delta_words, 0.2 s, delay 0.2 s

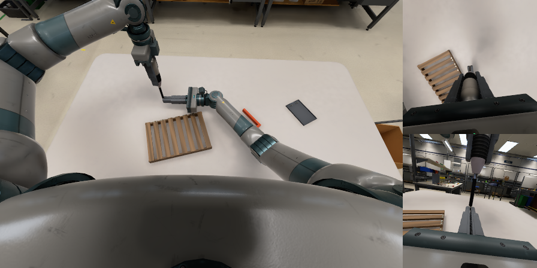R -185 615 478, -100 6 5, 5 0 100, 2. L -194 473 478, -1 100 0, 5 0 100, 36. Base. Camera 707, 0 91 42, 100 0 0

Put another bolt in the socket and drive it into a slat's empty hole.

R up 3 tipleft 1 open 2 L down 6 tipaway 0 close 35 B500500500
